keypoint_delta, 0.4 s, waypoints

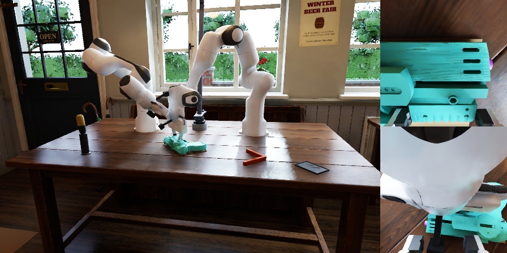R -147 292 1378, 60 70 39, 55 0 -84, 43. L -81 423 1420, 0 100 -2, -44 2 90, 69. Camera 474, -1 25 97, 100 2 0

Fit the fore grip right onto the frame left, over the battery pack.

R500500500 L500501500495500510505500490
